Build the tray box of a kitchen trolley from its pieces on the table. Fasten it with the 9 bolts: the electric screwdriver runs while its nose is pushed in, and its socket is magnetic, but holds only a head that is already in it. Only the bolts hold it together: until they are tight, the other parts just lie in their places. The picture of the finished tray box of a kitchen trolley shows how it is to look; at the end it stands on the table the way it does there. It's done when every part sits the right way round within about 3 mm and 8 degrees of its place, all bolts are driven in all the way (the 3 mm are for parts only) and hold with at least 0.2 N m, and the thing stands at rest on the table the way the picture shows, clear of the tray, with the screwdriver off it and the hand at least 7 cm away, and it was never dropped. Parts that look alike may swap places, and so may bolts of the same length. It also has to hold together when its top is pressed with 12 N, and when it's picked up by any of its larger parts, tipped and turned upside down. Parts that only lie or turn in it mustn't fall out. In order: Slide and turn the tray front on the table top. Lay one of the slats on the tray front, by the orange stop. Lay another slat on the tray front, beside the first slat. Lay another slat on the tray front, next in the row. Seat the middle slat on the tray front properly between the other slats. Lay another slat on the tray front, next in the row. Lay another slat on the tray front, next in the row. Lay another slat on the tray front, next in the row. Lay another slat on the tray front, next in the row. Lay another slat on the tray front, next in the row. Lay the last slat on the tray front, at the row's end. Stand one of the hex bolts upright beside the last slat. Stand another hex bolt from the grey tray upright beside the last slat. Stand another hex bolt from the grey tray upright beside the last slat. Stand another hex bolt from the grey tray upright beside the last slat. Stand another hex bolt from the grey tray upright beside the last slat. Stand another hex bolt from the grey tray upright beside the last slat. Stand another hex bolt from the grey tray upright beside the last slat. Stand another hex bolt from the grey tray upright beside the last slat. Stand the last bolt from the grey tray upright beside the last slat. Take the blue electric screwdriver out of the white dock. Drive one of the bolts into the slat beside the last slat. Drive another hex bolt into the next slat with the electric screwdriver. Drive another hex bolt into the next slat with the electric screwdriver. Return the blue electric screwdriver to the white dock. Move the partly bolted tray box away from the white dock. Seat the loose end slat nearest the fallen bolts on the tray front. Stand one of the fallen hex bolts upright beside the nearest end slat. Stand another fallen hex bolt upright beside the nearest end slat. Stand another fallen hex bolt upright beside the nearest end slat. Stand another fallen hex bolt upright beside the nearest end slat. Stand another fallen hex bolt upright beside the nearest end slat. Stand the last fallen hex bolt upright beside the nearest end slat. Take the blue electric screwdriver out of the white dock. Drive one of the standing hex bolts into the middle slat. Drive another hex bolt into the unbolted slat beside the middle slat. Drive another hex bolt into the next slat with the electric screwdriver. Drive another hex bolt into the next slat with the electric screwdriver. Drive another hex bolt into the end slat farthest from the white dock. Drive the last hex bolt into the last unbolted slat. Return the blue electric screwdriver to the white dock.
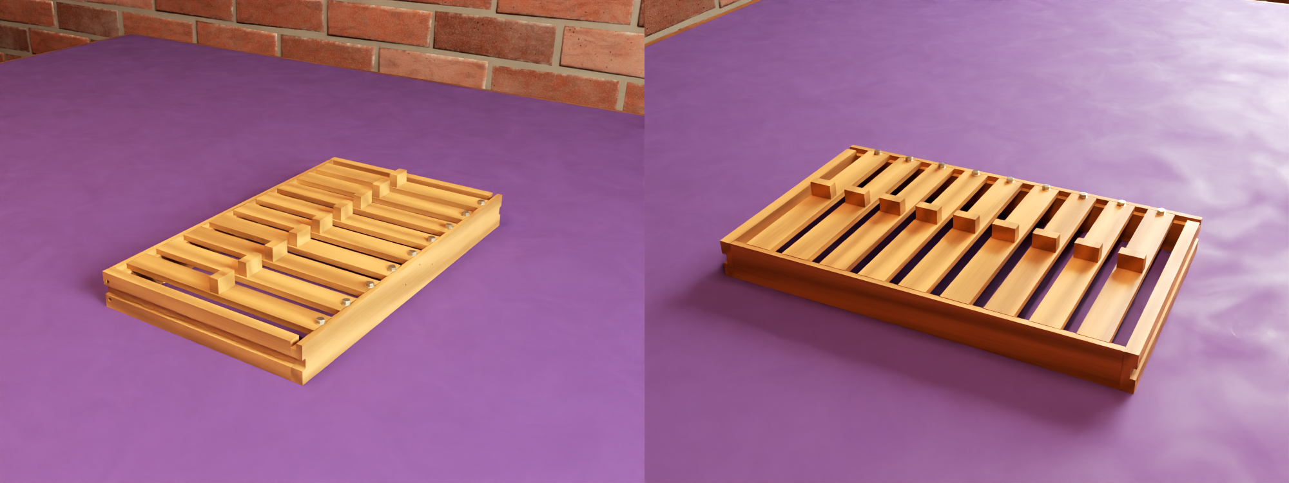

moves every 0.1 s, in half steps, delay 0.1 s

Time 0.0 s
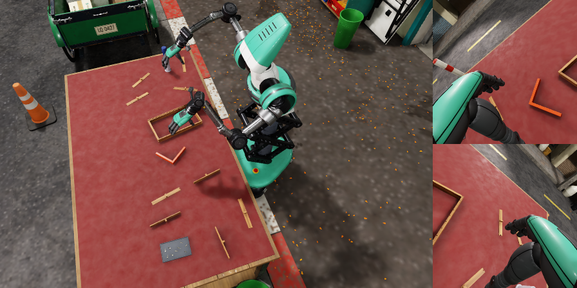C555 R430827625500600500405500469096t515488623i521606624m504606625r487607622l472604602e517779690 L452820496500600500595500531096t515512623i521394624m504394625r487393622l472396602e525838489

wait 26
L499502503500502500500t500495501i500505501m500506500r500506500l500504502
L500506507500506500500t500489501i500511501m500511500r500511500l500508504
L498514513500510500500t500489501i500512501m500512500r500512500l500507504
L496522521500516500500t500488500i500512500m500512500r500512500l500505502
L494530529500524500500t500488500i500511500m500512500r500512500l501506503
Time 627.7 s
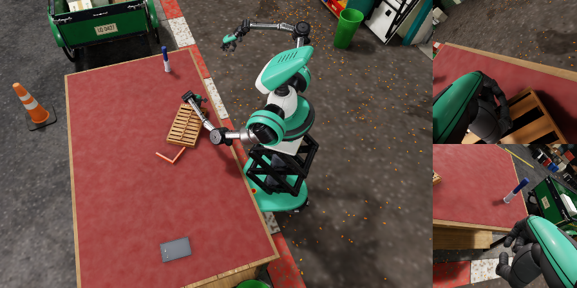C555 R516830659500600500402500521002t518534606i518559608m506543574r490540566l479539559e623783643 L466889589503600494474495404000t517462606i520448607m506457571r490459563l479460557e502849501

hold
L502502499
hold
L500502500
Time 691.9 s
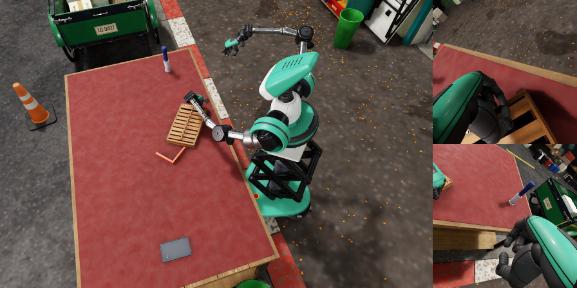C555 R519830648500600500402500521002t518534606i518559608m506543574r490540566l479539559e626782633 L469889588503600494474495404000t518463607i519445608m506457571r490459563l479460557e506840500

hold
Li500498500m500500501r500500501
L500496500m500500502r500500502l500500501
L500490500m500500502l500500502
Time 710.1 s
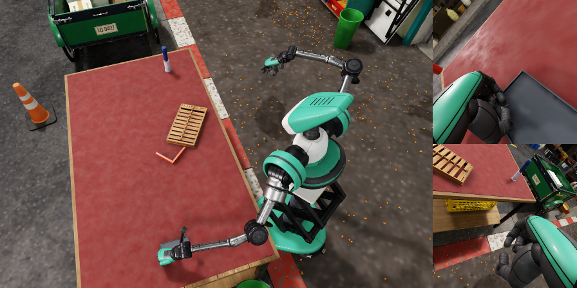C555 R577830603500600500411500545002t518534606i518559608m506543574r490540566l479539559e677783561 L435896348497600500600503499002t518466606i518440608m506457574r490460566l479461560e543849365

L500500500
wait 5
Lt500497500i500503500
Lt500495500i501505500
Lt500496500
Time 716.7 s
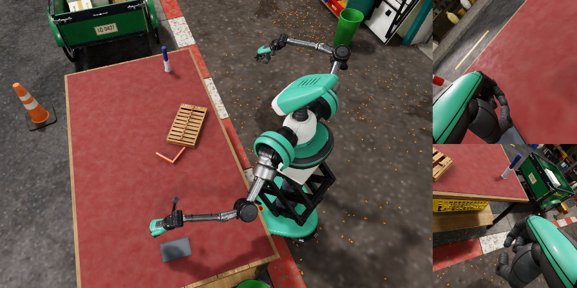C555 R568830633500600500411500545002t518534606i518559608m506543574r490540566l479539559e669783588 L426872378497600500600503499000t518461606i519448607m507457571r490460563l478461557e532845390

B530482500
B524486500
B517490500
B508495500
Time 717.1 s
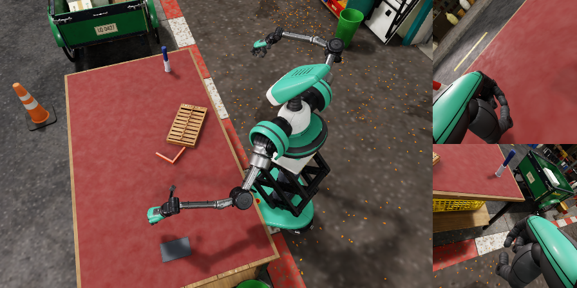C555 R563830647500600500411500545002t518534606i518559608m506543574r490540566l479539559e664783603 L421872391497600500600503499000t518461606i519448607m507457571r490460563l478461557e527845405

hold
hold
hold
hold
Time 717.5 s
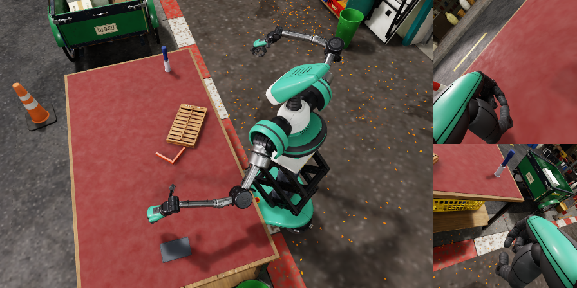C555 R563829647500600500411500545002t518534606i518559608m506543574r490540566l479539559e663783605 L421872392497600501600503499000t518461606i519448607m507457571r490460563l478461557e526845407

hold
hold
hold
hold
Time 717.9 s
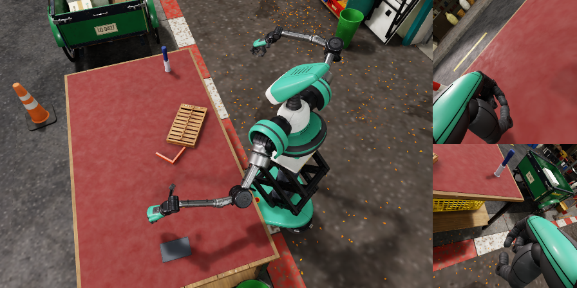C555 R563830647500600500411500545002t518534606i518559608m506543574r490540566l479539559e663783605 L421872392497600500600503499000t518461606i519448607m507457571r490460563l478461557e526845407

hold
hold
hold
L502500508500502500500
L506500522500506500500
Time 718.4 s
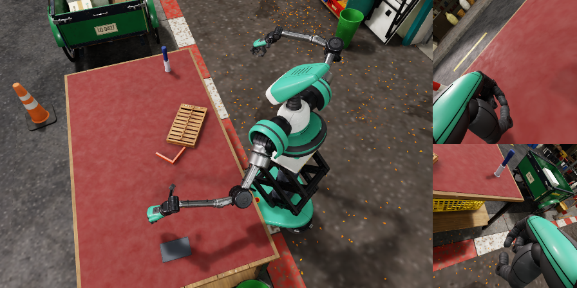C555 R563830647500600500411500545002t518534606i518559608m506543574r490540566l479539559e663783605 L421872392497600500600503499000t518461606i519448607m507457571r490460563l478461557e526845407

L511500542500512500500
L517502562501516497500
L524502581501522497500
L526502593502526499500
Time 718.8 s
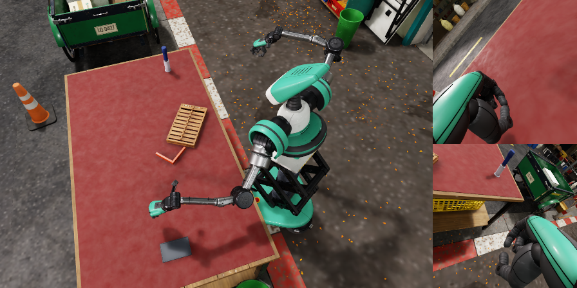C555 R563830647500600500411500545002t518534606i518559608m506543574r490540566l479539559e663783605 L423872401497600501600503492000t518461606i519448607m507457571r490460563l478461557e529847408

L527504600502528499500
L527504602501528497500
L528502604501528497500
L527500602501528497500
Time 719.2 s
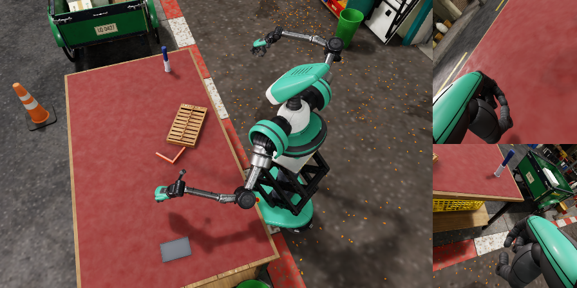C555 R563830647500600500411500545002t518534606i518559608m506543574r490540566l479539559e663783605 L429873422498600501596502472000t518461606i519448607m507457571r490460563l478461557e532851409

L527502602501528497500
L527502602502528499500e495500503
L527502602502528499500
L527502602501528497500
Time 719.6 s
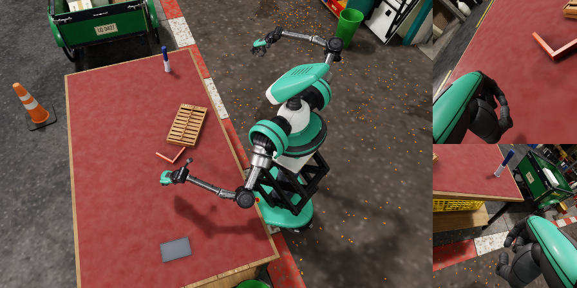C555 R563830647500600500411500545002t518534606i518559608m506543574r490540566l479539559e663783605 L435873445500600501588501453000t518461606i519448607m507457571r490460563l478461557e532853410

L527500602501526497500
L527502602502526499500
L526500601502528499500
L526500601501528497500
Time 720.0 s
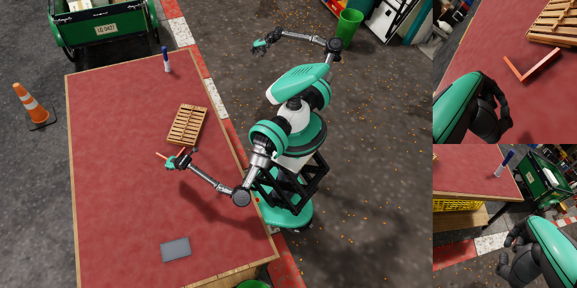C555 R563830647500600500411500545002t518534606i518559608m506543574r490540566l479539559e663783605 L441874467501600501577500436000t518461606i519448607m507457571r490460563l478461557e528852412

L526500601501528497500
L526502601502528499500
L526504601500526500500
L524504602500526500500
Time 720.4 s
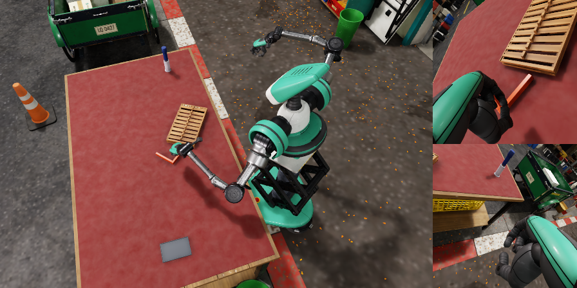C555 R563830647500600500411500545002t518534606i518559608m506543574r490540566l479539559e663783605 L446874489503600500561498421000t518461606i519448607m507457571r490460563l478461557e519849416

L524502602502528499500
L527502602502528499500
L527502602502526499500
L527502602502526499500
